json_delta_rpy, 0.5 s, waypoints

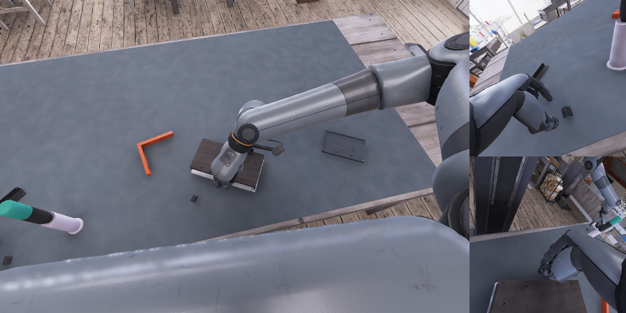R 342 -20 89, 0 0 -100, -62 79 0, 0, tips 17 38 123, 24 52 124, 6 52 124, -14 43 57. L 218 670 46, 0 -18 -98, -99 -17 3, 21, tips 17 -20 124, 26 -72 125, 6 -44 75, -13 -40 67. Base. Camera 113 -8 697, 45 -6 -89, -12 -99 0

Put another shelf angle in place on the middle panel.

{"right": {"position": {"x": 70.9, "y": 10.7, "z": 30.1}, "rotation": {"roll": -0.1, "pitch": -0.3, "yaw": -35.5}, "thumb": {"thumb_x": 1.5, "thumb_y": 13.1, "thumb_z": -4.5}, "index": {"index_x": -1.0, "index_y": -8.7, "index_z": -3.7}, "middle": {"middle_x": 0.0, "middle_y": -5.3, "middle_z": -2.5}, "ring": {"ring_x": 0.1, "ring_y": -0.1, "ring_z": 0.2}}, "left": {"position": {"x": -0.2, "y": -0.1, "z": 0.2}, "thumb": {"thumb_x": 0.0, "thumb_y": -0.1, "thumb_z": 0.4}, "index": {"index_x": -0.4, "index_y": 0.7, "index_z": 0.1}, "middle": {"middle_x": 0.0, "middle_y": 0.0, "middle_z": 0.1}, "ring": {"ring_x": 0.0, "ring_y": 0.0, "ring_z": 0.1}}}
